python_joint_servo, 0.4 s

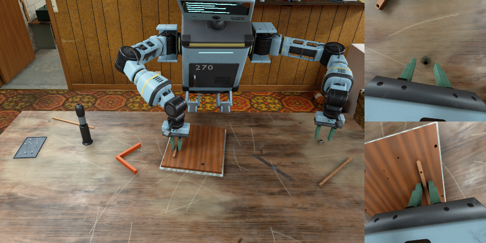R joints 128 31 -118 88 -82 67 63, 562 -187 792, 0 0 -100, -15 -99 0, 18. L joints 117 74 -101 94 -92 76 6, 480 486 792, -1 0 -100, -25 -97 0, 46. Torso joints 359. Base. Camera 1527 -140 1587, -83 -2 -56, -2 100 0
right.servo_j([2.242, 0.537, -2.055, 1.542, -1.431, 1.172, 1.094])
right.gripper.move(0.018)
left.servo_j([2.042, 1.289, -1.761, 1.646, -1.606, 1.326, 0.107])
left.gripper.move(0.046)
torso.move(0.359)
base.move(0.000, 0.000, 0.000)

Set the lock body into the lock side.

left.servo_j([2.005, 1.276, -1.769, 1.629, -1.617, 1.282, 0.107])
